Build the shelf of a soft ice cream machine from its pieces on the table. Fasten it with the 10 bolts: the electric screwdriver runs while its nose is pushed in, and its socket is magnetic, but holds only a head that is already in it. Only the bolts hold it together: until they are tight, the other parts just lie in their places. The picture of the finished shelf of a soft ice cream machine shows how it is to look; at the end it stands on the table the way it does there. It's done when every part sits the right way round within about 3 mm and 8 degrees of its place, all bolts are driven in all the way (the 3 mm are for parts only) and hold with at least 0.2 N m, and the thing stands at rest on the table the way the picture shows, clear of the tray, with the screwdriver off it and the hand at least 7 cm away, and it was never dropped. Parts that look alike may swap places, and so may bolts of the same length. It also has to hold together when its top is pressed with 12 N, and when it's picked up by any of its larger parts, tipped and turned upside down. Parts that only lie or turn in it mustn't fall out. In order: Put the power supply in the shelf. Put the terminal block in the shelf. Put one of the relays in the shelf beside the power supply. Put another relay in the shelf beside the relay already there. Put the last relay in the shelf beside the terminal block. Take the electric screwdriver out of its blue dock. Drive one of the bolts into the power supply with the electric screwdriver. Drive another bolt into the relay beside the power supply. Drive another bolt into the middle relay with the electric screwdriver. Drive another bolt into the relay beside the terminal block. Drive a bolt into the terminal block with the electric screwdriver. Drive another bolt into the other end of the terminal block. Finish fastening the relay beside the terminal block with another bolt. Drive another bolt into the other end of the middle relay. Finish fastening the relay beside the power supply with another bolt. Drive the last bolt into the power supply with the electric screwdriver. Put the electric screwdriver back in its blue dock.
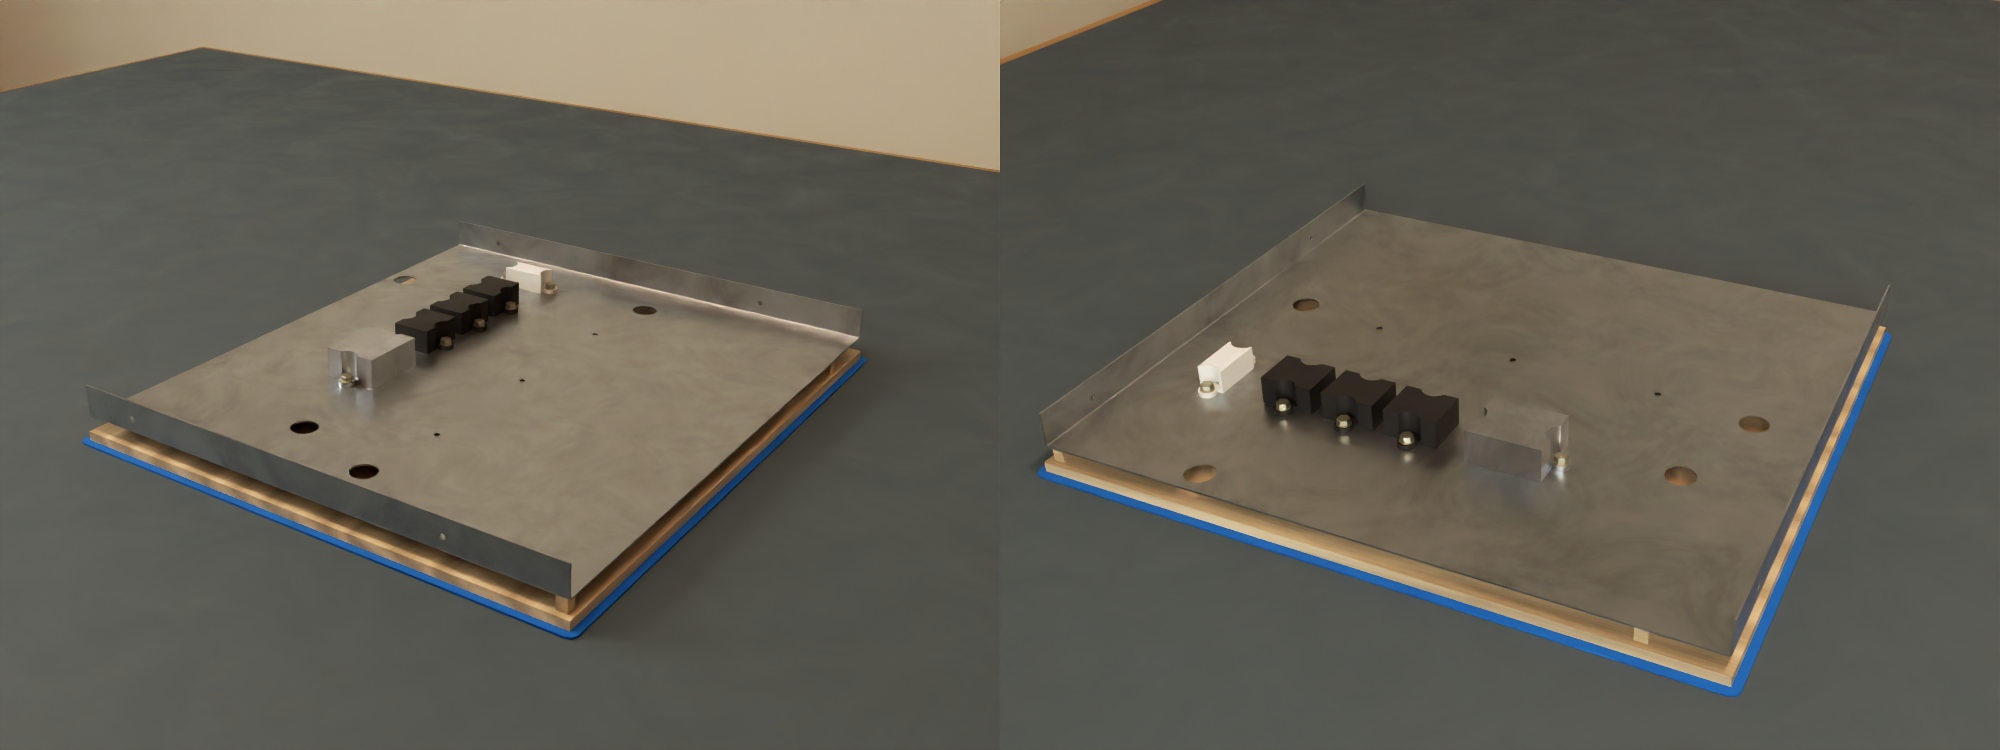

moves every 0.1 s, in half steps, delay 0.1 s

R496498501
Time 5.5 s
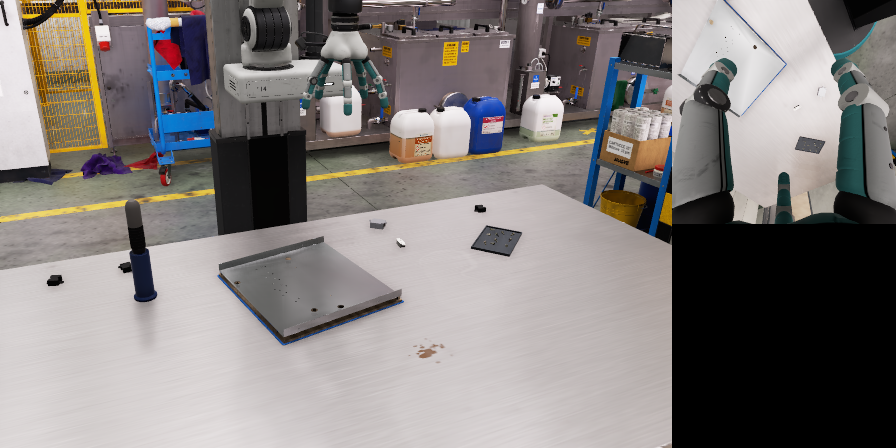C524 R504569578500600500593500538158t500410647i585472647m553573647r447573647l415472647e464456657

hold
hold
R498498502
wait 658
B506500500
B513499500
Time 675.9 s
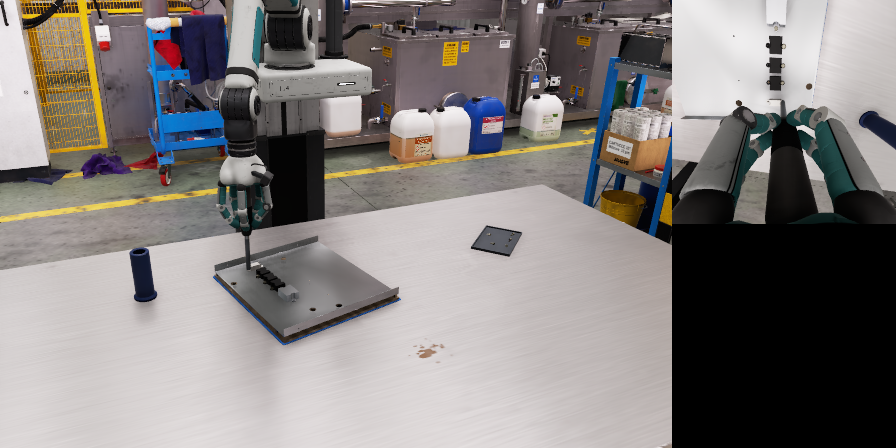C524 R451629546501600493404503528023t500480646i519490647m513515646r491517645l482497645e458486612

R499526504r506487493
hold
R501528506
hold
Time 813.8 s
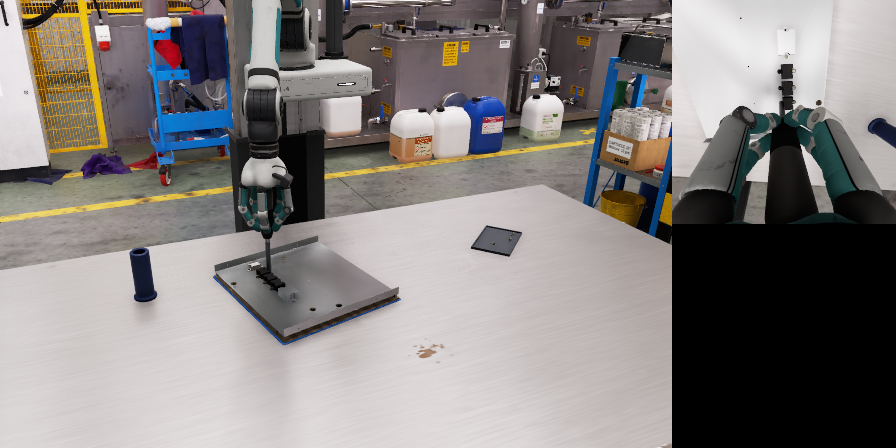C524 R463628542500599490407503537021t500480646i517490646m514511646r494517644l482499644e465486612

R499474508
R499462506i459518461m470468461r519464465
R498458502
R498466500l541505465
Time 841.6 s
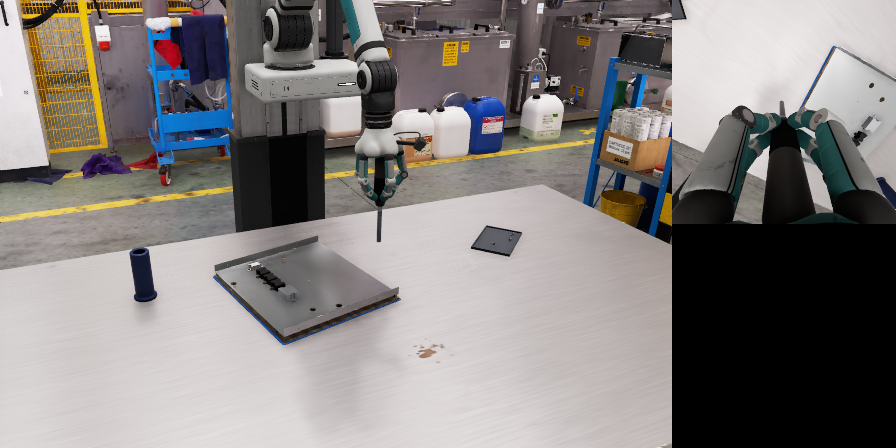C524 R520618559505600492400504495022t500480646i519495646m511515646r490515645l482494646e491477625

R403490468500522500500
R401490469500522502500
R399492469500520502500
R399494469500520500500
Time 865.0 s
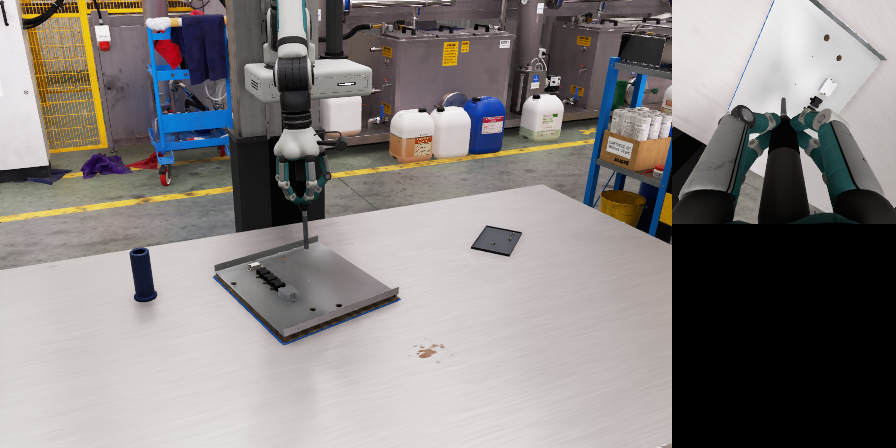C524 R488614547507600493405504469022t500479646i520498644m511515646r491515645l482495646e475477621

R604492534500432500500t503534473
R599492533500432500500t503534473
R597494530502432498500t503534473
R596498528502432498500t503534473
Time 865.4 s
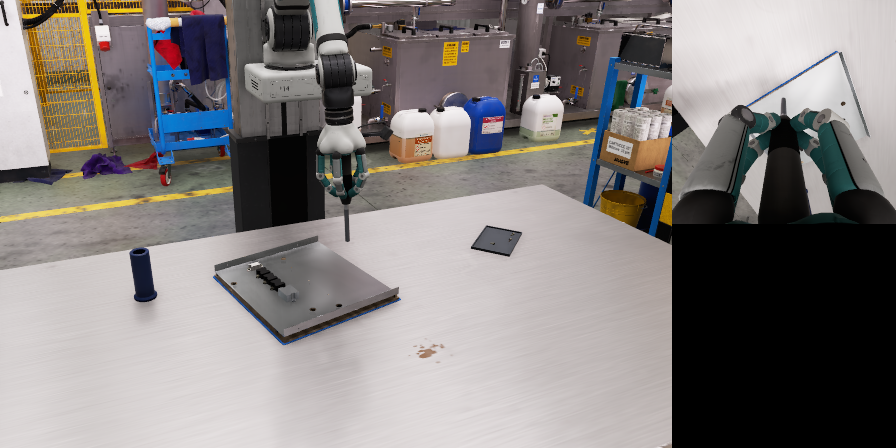C524 R510613554509600498433504426022t500479646i520498644m511515646r491515645l482495646e484476623

R597500530500432498500t503534473
R597498532500432498500t503534473
R596496536500432498500t503534473
R594494538500434498500t503534473
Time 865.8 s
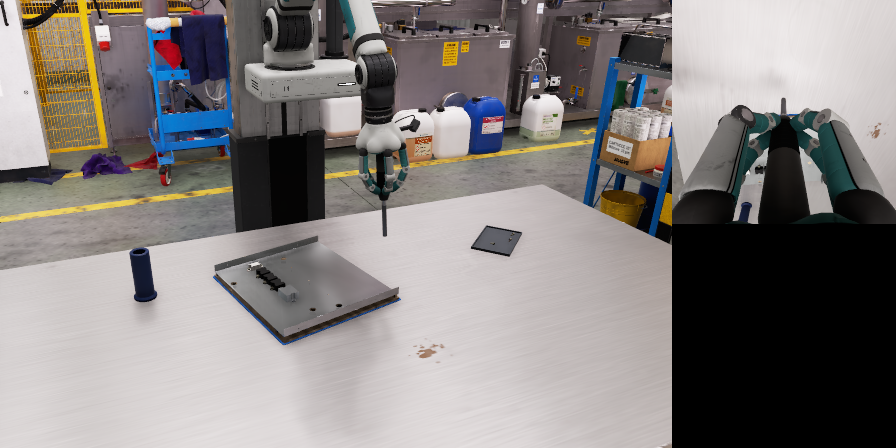C524 R531613561509600502477504403021t500479646i520498644m511515646r491515645l482495646e494479625

R596492538500434498500t503534473
R598494536500432500500t503534473
R597500534500432500500t503534474
R597504534502434498500t503534474i458494473
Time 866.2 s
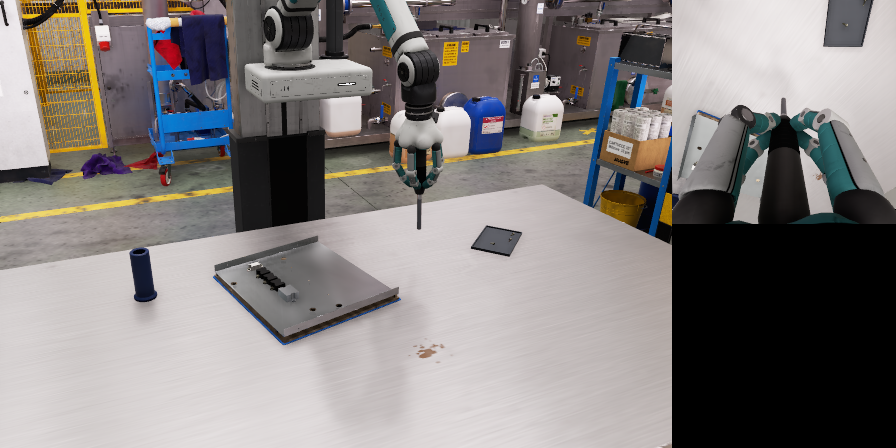C524 R550613568507600506521504402021t500479646i520498644m511515646r491515645l482495646e502481627

R598504536502434498500t503534474
R596504538500432498500t503534474l540520456
R598506539500432498500t503534474
R602510537500434498500t503534474
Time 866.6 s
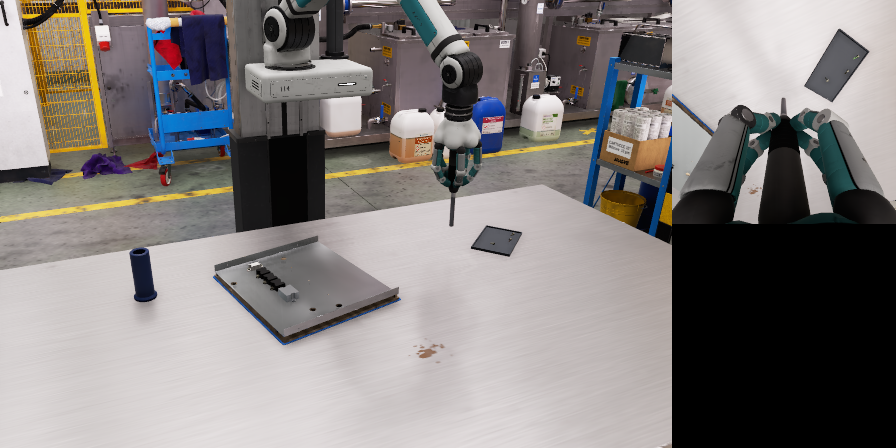C524 R571614575504600509566504425021t500479646i520498645m511515646r491515645l482495646e514487628

R604512534500434498500t503534474r525469464
R597516532500436498500t503534474
R586520527500442498500t503534473i458494472
R563520521500456498500t503534474l540519456
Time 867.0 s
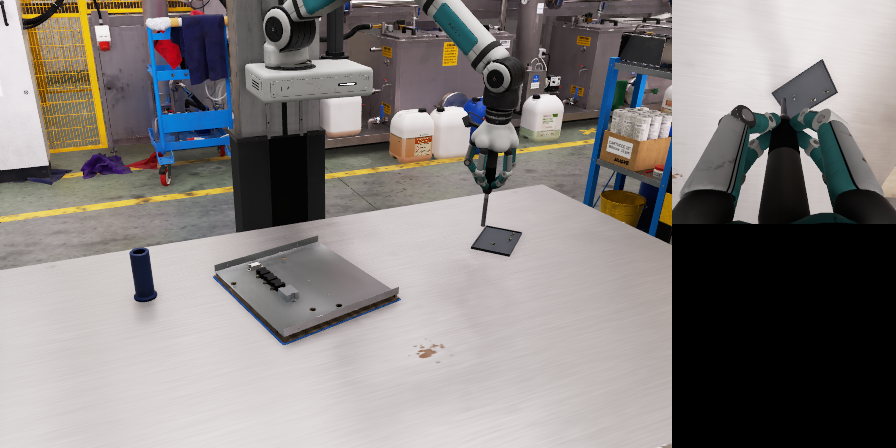C524 R593618582499600510593504464021t500479646i520498645m511515646r491515645l482496646e526499631

R537514514498472498500t503534474
R515504505498488498500t503534474
R502498502500496498500t503534474
Rt503534474
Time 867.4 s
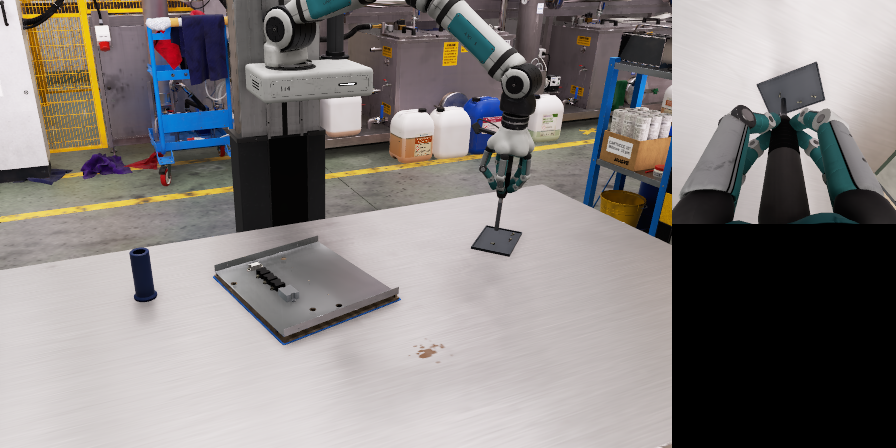C524 R601621584498600509598504481021t500479646i520498645m511515646r491515645l482495646e532506632

Rt503534474
R498496502t503534474
Rt503534474
Rt503534474
Rt503534474
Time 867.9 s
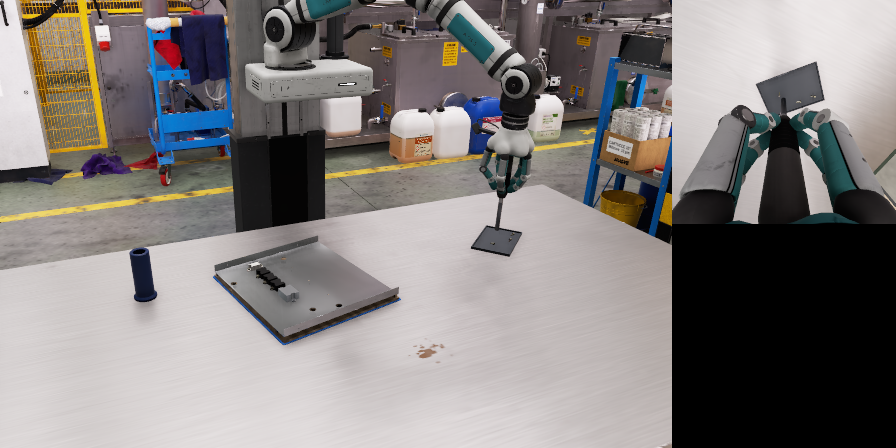C524 R601622584498600509598503481021t500479646i520498645m511515646r491515645l482495646e532506632

Rt503534474
Rt503534474
Rt503534474l540518456
Rt503534474
Rt503534474
Rt503534474
Rt503534474
Rt503534474
Rt503534474
Rt503534474
Rt503534474
Rt503534474l541518456
Rt503534474i459495473
Rt503534474
Rt503534474i458495472
Rt503534474
Rt503534474
Rt503534474m473468463l541518455
Rt503534474i459495473
Rt503534474
Rt503534474
Rt503534474i458495472
Rt503534474
Rt503534474
Rt503533474i459494473l541517455
Rt503533474
Rt503534474r524469464
Rt503534474i459495472
Rt503534474
Rt503533474
Rt503533474
Rt503533474
Rt503533474r524469465
Rt503533474
Rt503533475
Rt503533475
Rt503533474
Rt503533474
Rt503533475
Rt503533475
Rt503533475
Rt503533475
Rt503533475
Rt503533475
Rt503533475
Rt503533475
Rt503533475
Rt503533475
Rt503533475
Rt503533475
Rt503533475
Rt503533475
Rt503533475
Rt503533475
Rt503533475
Rt503533475
Rt503533475
Rt503533475
Rt503533475
Rt503533475
Rt503533475
Rt503533475l541517456
Rt503533475
Rt503533475
Rt503533475
Rt503533475
Rt503533475
Rt503533475
Rt503533475m474468463
Rt503533475
Rt503533475
Rt503533475i459495473
Rt503533475
Rt503533475
Rt503533475
Rt503533475
Rt503533475
R496496501t503533475
R494506501496500501500t503533475
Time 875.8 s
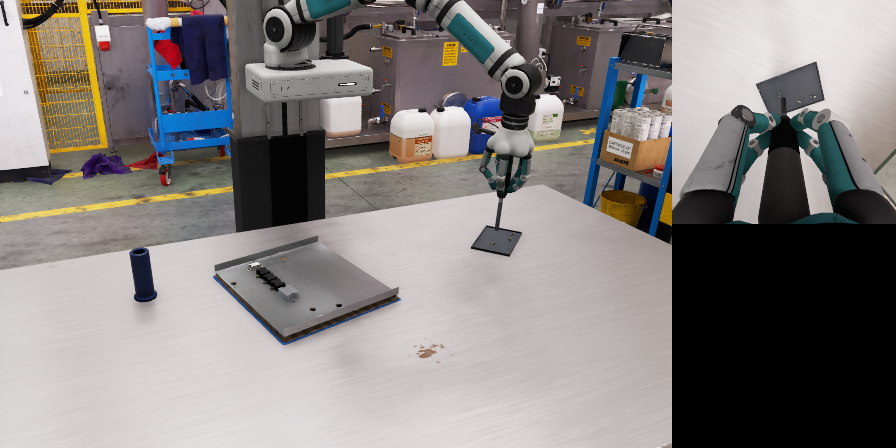C524 R601622584498600509598503481021t500479646i520498645m511514646r491515645l482495646e532506632

R491518504494500499500t503533475
R491528506492500499500t503533475
R491530504492500499500t503533475
R492524501t503533475i458495472
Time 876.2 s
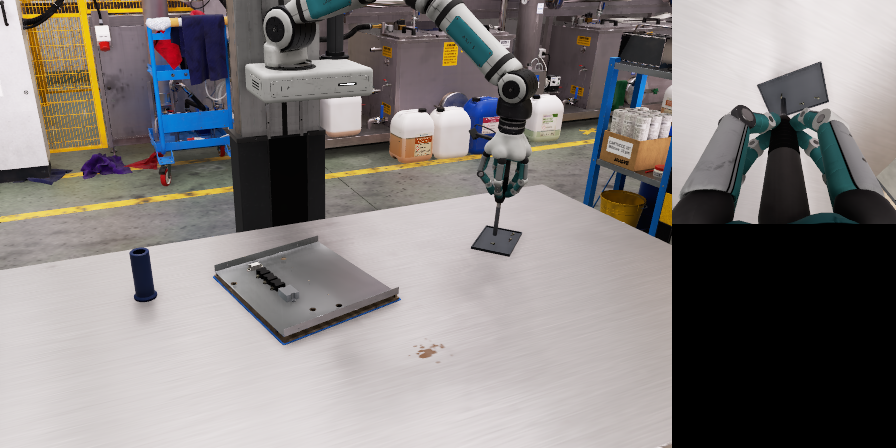C524 R600626584498600505598503481021t500479646i520498645m511514646r491515645l482495646e532507633

R494514499498500500500t503533475
R496506499498502500500t503533475i459495473l541516456
R496502503500506500500t503533475
R493500516500530500500t503533475
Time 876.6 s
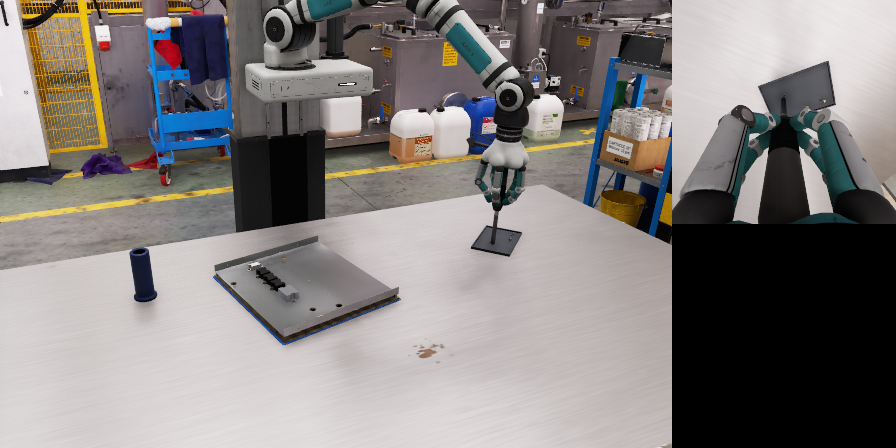C524 R599630584498600503598502480021t500479646i520498645m511514646r491515645l482495646e533508632

R489500528500562500500t503533475i458495472l541517456
R489498539500584500500t503533475
R493496542500596500500t503533475i459495473
R503498538500600500500t503533475
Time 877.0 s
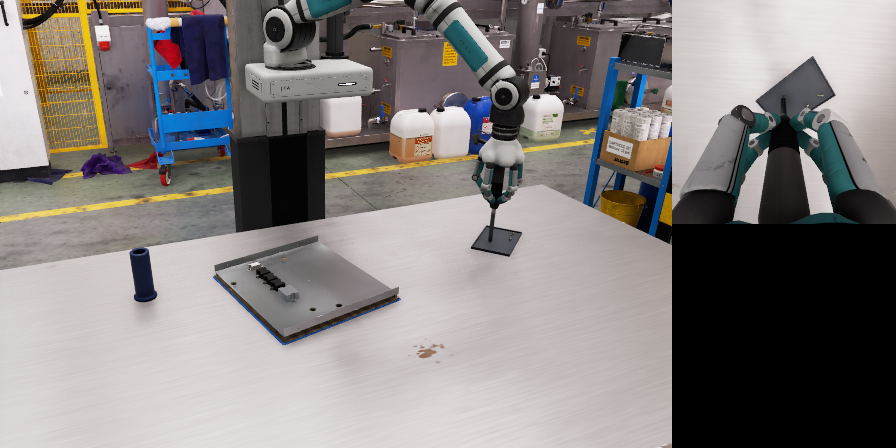C524 R598630590500600503578502437021t500479646i520498645m511514646r491515645l482495646e533503635

R510500531500602500500t503533475
R513500526502602500500t503533475i458495472
R516500524502602498500t503533475
R522500520500600498500t503533475i459495473
